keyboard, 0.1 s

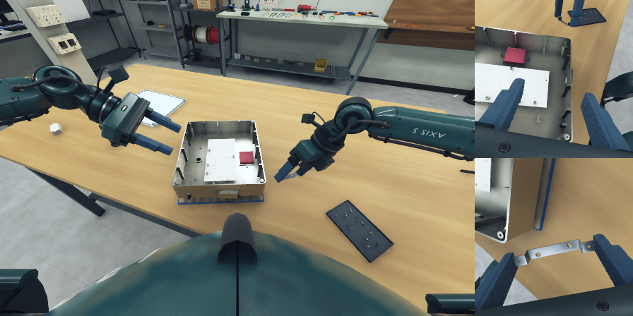R 151 390 289, -38 92 -2, 82 35 46, 87. L -159 274 311, 81 59 -1, -4 5 -100, 66. Base. Head 0 48. Camera 500, 0 74 67, 100 0 0

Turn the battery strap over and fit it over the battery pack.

R> a8 r10 w2 k4 e6 j4 x13 L> d16 r4 w5 k1 l6 z5
